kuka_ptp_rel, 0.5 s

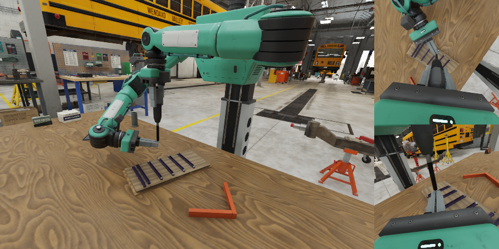R joints 48 24 -74 59 -46 97 -113, 491 -71 856, -73 67 -17, 68 74 0, 2. L joints 80 11 -87 102 -99 93 10, 484 -64 1023, 0 0 -100, -98 -18 0, 30. Torso joints 726. Base. Camera 887 406 1155, -74 -59 -33, -64 77 4

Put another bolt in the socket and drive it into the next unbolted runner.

R: GRIP(0.0)
L: PTP_REL {A1 0.46, A2 0.10, A3 -0.53, A4 0.21, A5 0.47, A6 -0.53, A7 -9.62}
L: GRIP(19.8)
